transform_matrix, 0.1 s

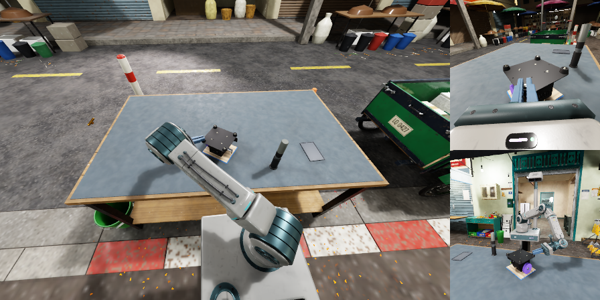R 586 213 136, 42 -89 -19, -90 -43 2, 6. Base. Camera -1 143 757, 62 -6 -78, -10 -99 0
matrix: 0.102 -0.903 0.417 0.586 -0.164 -0.429 -0.889 0.213 0.981 0.022 -0.191 0.136; gripper: 0.006
base: 0.000 0.000 0.000

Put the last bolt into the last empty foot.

matrix: 0.102 -0.903 0.417 0.587 -0.164 -0.429 -0.889 0.213 0.981 0.022 -0.191 0.136; gripper: 0.000
